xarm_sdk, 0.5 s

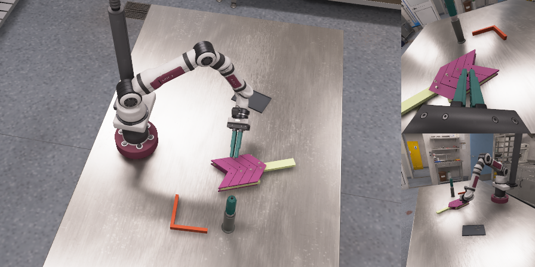R 395 -29 67, 1 -86 -50, -95 15 -28, 6. Camera 445 -1022 1514, -11 59 -80, 98 19 1
arm.set_servo_cartesian([394.5, -28.8, 66.9, -151.0, -54.8, -123.1])
arm.set_gripper_position(64)

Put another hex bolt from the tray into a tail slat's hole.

arm.set_servo_cartesian([395.6, -81.2, 58.2, -180.8, -69.7, -89.3])
arm.set_gripper_position(0)
